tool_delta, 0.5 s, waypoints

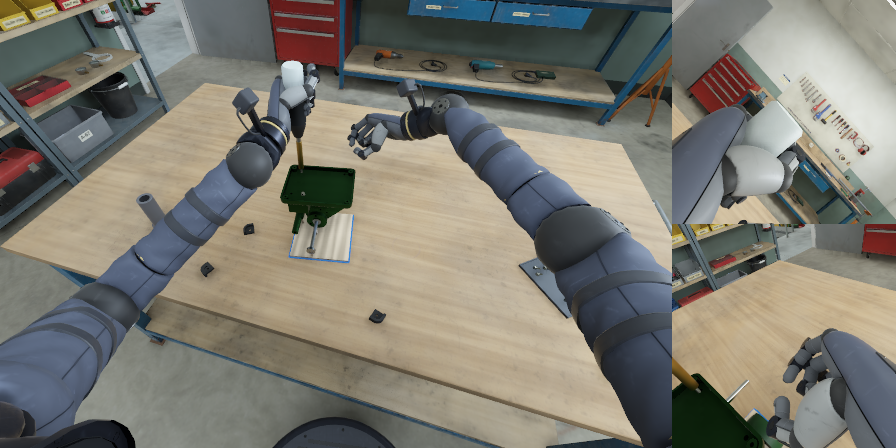R 36 419 572, -70 69 -21, -29 0 96, 7, tips 17 32 106, 18 63 108, 6 44 74, -10 40 66, -21 39 60. L -22 253 557, 86 -8 50, 50 20 -84, 0, tips 37 -65 102, 20 -35 73, 5 -33 73, -9 -28 70, -21 -28 68. Base. Head 7 50. Camera 637, 0 77 64, 100 0 0

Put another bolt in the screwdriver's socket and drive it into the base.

R500500500500500500501t500500500i500500500m500500500l500500500 L502498500500500500500t498491494i501491477m499488482r498486480l499488480 B500500500
